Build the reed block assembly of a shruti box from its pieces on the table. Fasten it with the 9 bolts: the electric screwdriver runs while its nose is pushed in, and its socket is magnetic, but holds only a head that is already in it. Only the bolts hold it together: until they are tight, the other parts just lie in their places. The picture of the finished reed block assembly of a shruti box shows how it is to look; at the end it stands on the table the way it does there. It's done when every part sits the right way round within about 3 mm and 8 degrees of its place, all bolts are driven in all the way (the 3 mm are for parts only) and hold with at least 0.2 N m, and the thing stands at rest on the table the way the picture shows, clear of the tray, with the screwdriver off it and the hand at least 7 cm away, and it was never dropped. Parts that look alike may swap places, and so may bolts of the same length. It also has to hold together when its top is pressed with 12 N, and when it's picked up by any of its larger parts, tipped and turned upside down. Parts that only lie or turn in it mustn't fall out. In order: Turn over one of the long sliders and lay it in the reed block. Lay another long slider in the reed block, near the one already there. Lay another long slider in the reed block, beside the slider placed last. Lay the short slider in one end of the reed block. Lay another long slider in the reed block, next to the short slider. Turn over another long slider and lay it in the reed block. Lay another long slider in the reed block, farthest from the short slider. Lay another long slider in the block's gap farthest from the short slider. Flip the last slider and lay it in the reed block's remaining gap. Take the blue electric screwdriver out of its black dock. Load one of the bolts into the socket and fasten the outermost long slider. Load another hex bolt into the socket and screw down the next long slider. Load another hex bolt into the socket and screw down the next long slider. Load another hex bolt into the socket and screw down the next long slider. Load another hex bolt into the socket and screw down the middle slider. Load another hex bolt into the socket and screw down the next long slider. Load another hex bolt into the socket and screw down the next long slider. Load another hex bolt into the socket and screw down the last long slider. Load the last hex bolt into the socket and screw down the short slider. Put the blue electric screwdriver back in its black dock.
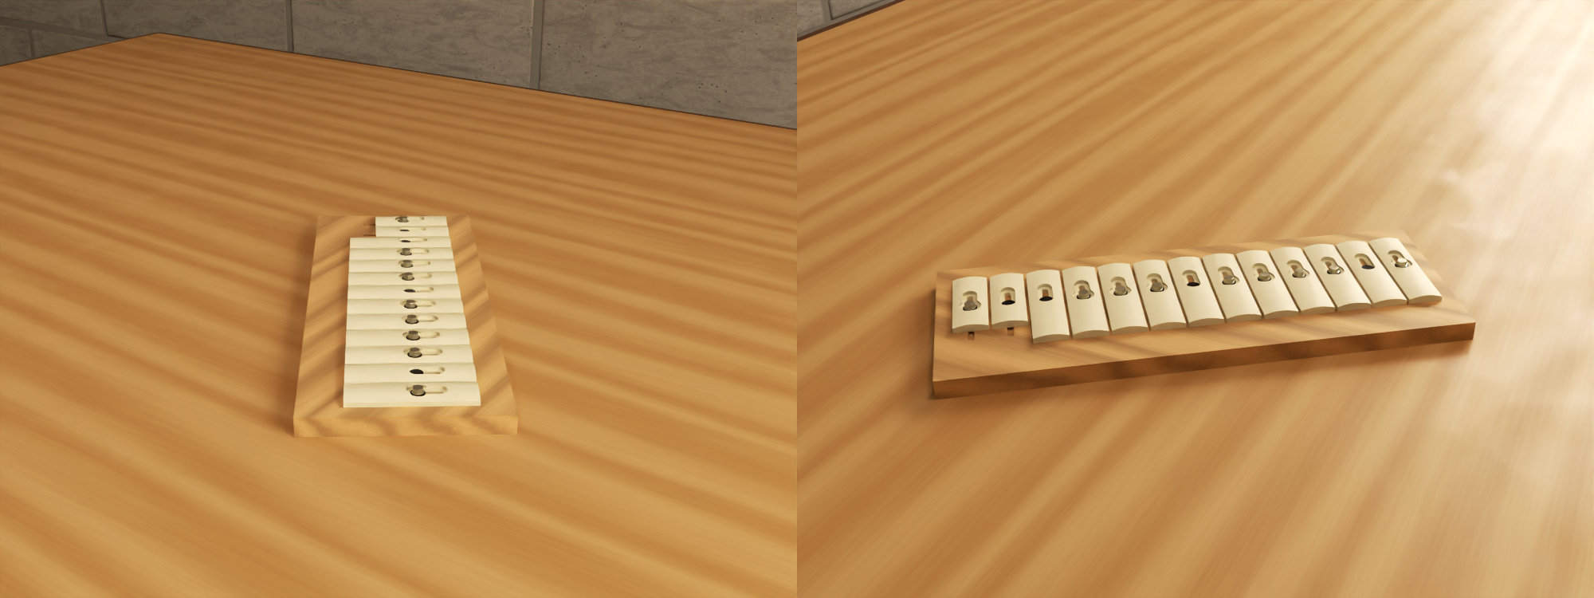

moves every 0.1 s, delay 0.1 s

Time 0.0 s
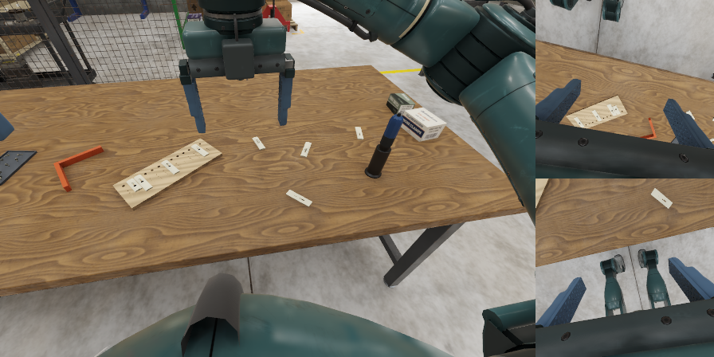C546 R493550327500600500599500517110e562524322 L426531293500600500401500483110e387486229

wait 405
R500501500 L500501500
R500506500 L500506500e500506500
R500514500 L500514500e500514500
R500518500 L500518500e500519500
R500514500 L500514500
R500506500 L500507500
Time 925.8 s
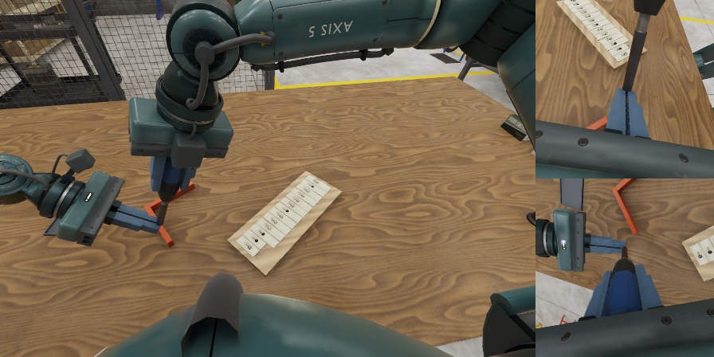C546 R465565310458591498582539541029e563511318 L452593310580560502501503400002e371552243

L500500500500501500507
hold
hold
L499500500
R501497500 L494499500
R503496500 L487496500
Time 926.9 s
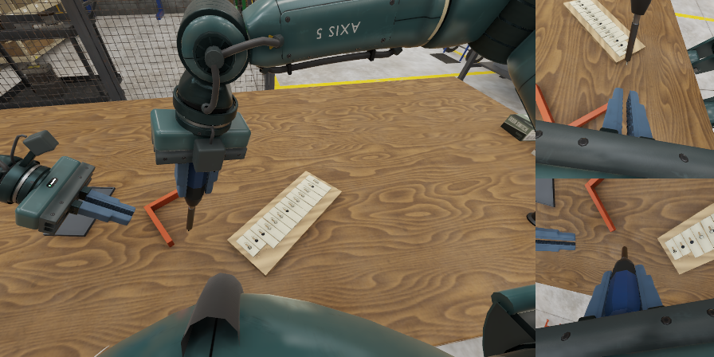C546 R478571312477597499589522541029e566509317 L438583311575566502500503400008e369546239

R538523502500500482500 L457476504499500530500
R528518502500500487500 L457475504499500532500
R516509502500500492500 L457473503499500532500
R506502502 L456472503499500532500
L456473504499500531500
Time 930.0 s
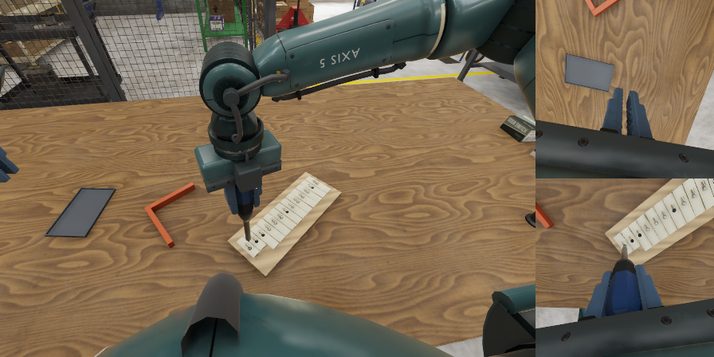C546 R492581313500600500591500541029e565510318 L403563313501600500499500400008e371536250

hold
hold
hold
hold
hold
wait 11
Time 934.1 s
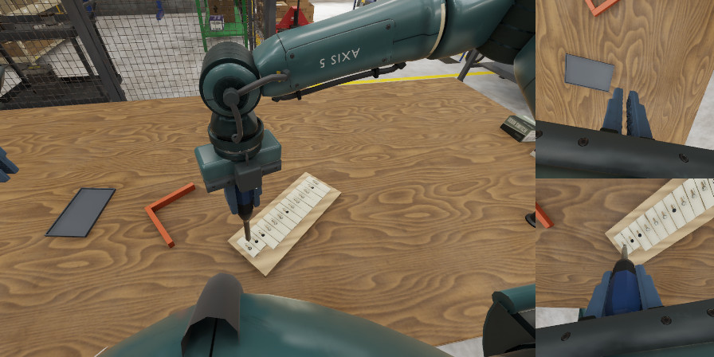C546 R492581313500600500591500541029e565510318 L403563313501600500499500400008e371536250

hold
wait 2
R500501500
R501505498
R501508497
R501509498
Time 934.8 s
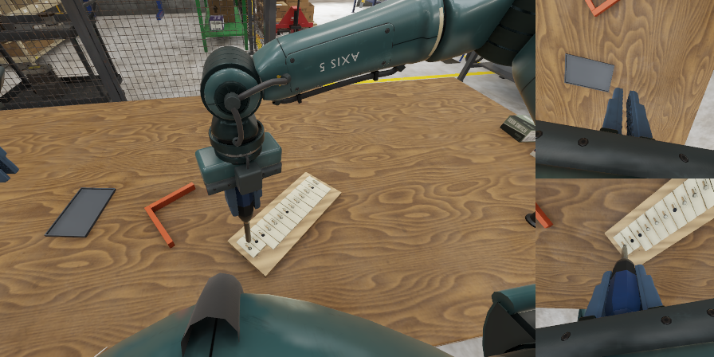C546 R492584312500600500591500541029e565511318 L403563313501600500499500400008e371536250

R501509499
R500507499
R500504500
R499503501
R499503502
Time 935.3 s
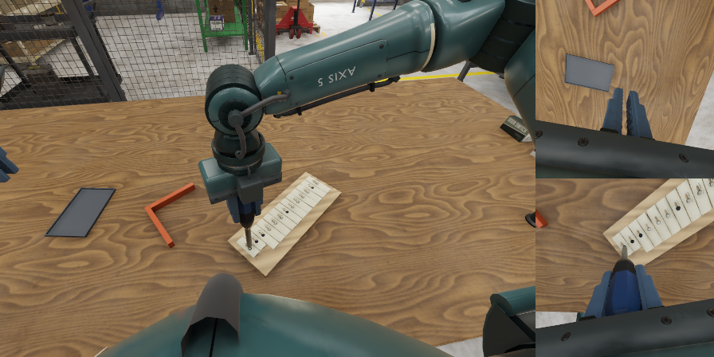C546 R492587312500600500591500541029e565512319 L403563313501600500499500400008e371536250

R500502499
R501501497
R502501499
R502501502
R500501501
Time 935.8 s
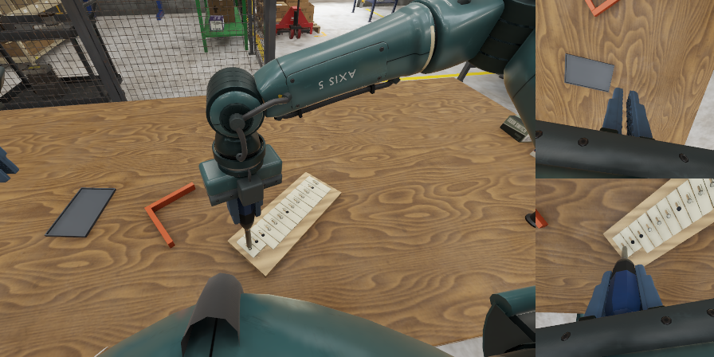C546 R492587312499600500591501541029e566513319 L403563313501600500499500400008e371536250

R498501500
R500500498
R503499498
R502499501
R499499503
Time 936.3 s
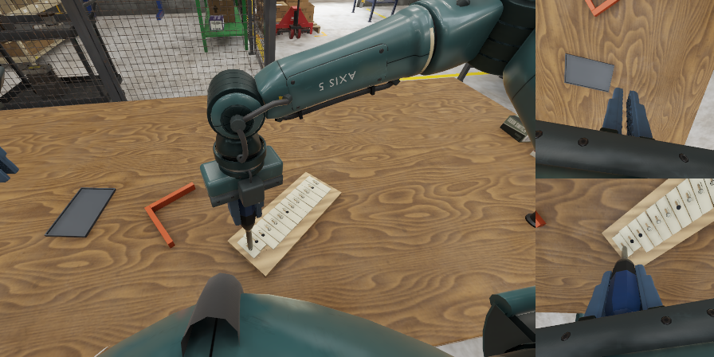C546 R493588312500600499591501541029e565513319 L403563313501600500499500400008e371536250

R497499501
R498499497
R499500498 L500500500
R500501500
hold
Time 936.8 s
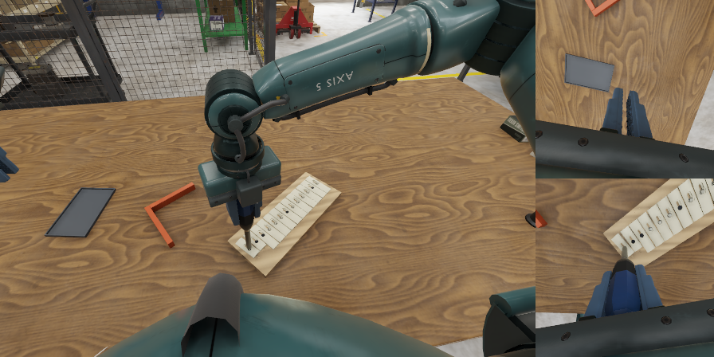C546 R492588312500600500591500541029e565513319 L403563313501600500499500400008e371536250

R500500501
hold
hold
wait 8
R500500501
R501500502
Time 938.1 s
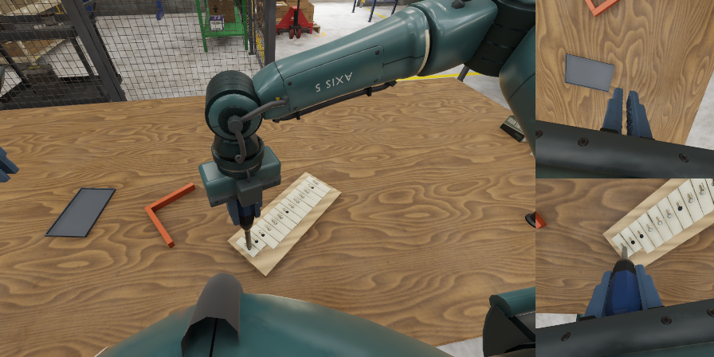C546 R492588312500600500591500541029e565513319 L403563313501600500499500400008e371536250

R501500502
R500500501
hold
R499501500
R499501499
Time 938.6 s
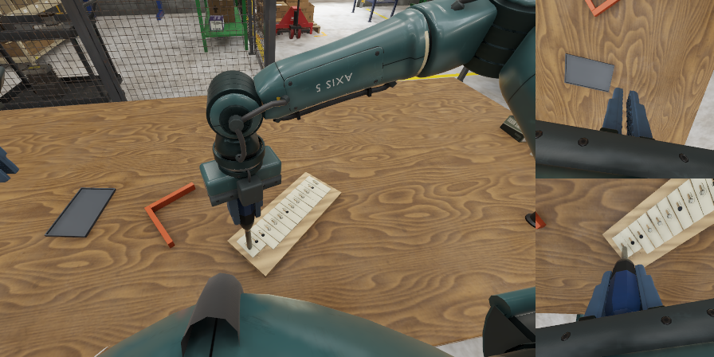C546 R492588312500600499591500541029e565514319 L403563313501600500499500400008e371536250

R498500499501500500500
R498500498
hold
R499500499
R500500500
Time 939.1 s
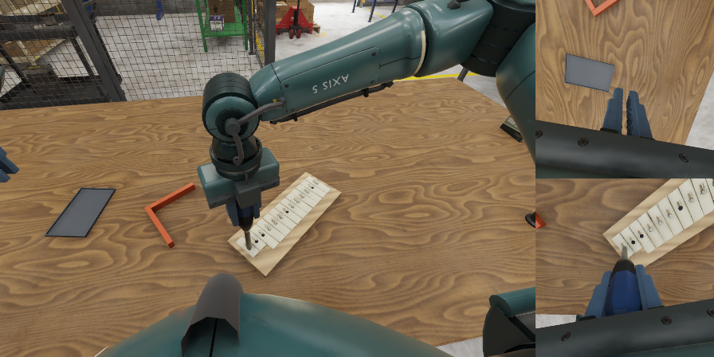C546 R492589312501600500591499541029e563513319 L403563313501600500499500400008e371536250

R500500501
R501500502
R501500502
R501500502
R501500501
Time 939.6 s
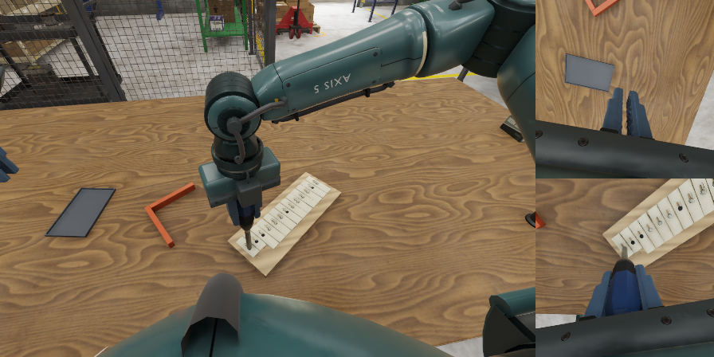C546 R492589312500600499591500541029e565514319 L403563313501600500499500400008e371536250

R500501500
hold
R499502499
hold
R500501500
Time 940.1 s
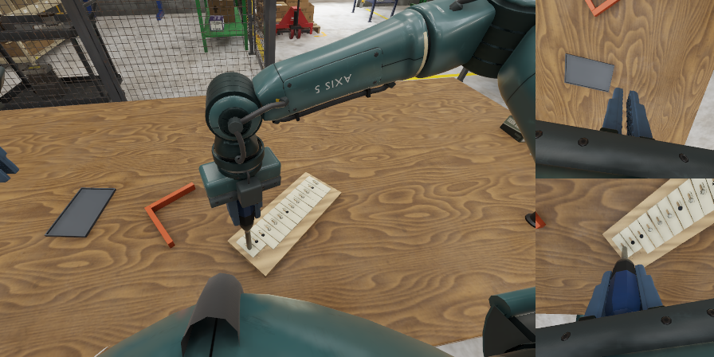C546 R492589312500600500591500541029e564514319 L403563313501600500499500400008e371536250

hold
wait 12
R500502500
R500503500
hold
R500504500
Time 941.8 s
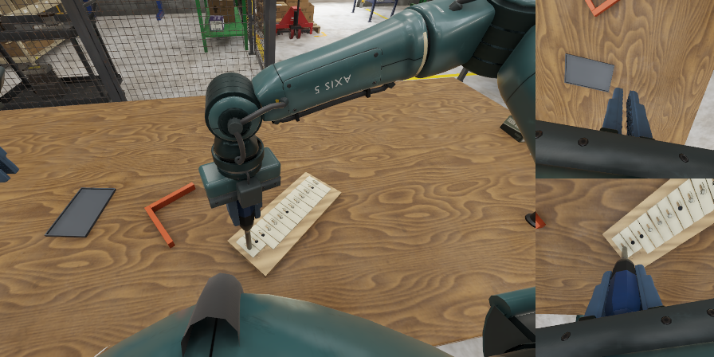C546 R492589312500600500591500541029e564514319 L403563313501600500499500400008e371536250

R500504500
R500504500
hold
hold
hold
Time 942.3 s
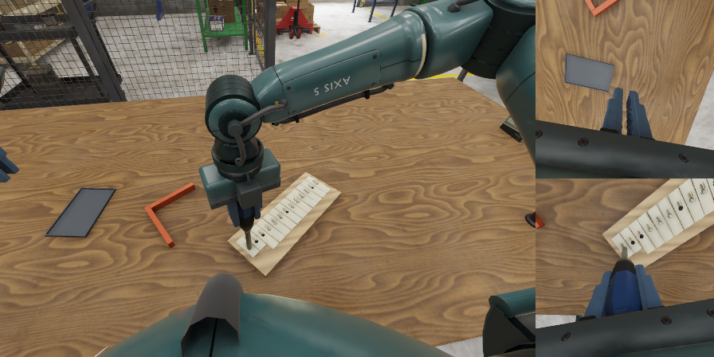C546 R492589312500600500591500541029e564514319 L403563313501600500499500400008e371536250

hold
hold
R500504500
hold
hold
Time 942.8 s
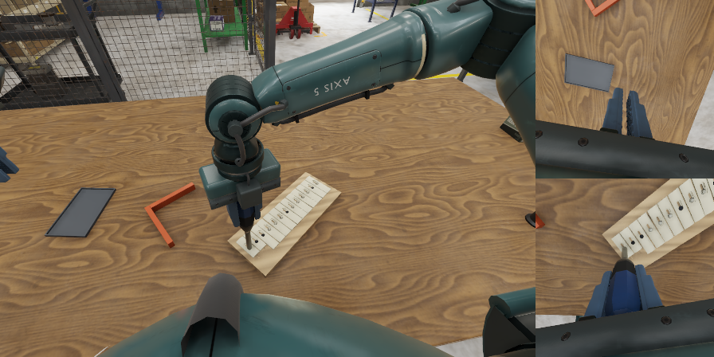C546 R492590312500600500591500541029e564514319 L403563313501600500499500400008e371536250

R500503501
hold
hold
hold
hold
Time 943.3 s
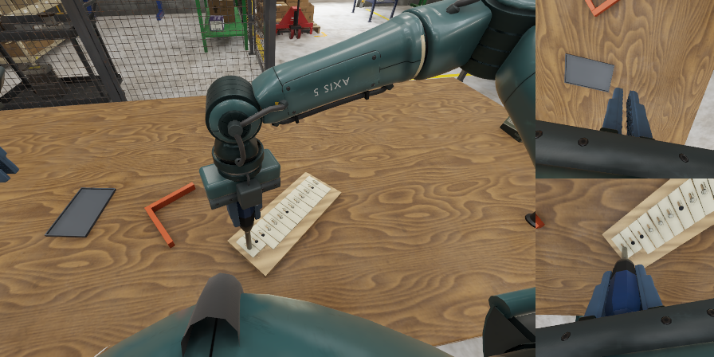C546 R492590312500600500591500541029e564514319 L403563313501600500499500400008e371536250

hold
hold
hold
hold
hold
